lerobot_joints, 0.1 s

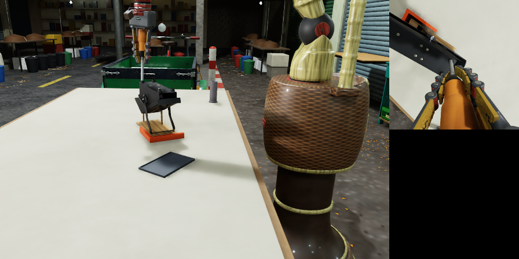R joints -3 24 20 78 -5 56 121, 701 17 267, 5 -8 -100, 91 -42 8, 25. Torso joints 215. Base. Camera 454 1289 400, 3 -95 -31, -100 -3 1
{"j1.pos": -3.3, "j2.pos": 23.8, "j3.pos": 19.6, "j4.pos": 77.5, "j5.pos": -5.4, "j6.pos": 55.9, "j7.pos": 121.2, "grip.pos": 19, "t1.pos": 214.6, "forward.pos": 0.0, "left.pos": 0.0, "turn_left.pos": 0.0}

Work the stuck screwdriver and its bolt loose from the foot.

{"j1.pos": -4.3, "j2.pos": 23.5, "j3.pos": 20.0, "j4.pos": 78.0, "j5.pos": -7.8, "j6.pos": 55.2, "j7.pos": 123.6, "grip.pos": 5, "t1.pos": 214.5, "forward.pos": -0.1, "left.pos": 0.0, "turn_left.pos": 0.0}
